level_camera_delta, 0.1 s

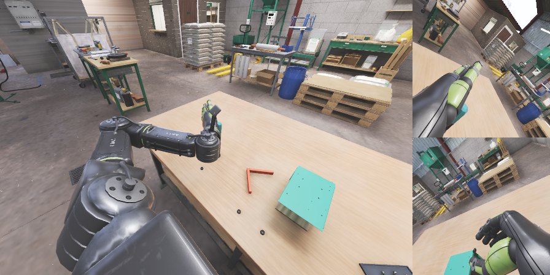R 530 334 110, -52 34 78, 83 0 55, 30, tips 15 25 124, 22 70 126, 4 70 125, -12 70 122, -27 71 109. L 75 300 498, 72 18 67, 68 1 -73, 30, tips 57 -104 74, 27 -144 97, 4 -154 102, -17 -145 97, -40 -123 85. Base. Head 47 40. Camera 1377, 0 64 77, 100 0 0

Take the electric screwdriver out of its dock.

R500499500500500500499t500500500i500500500m500500500l500500500 L480514513504492496500t499500500i500500500r500500500 B500500500 E500500
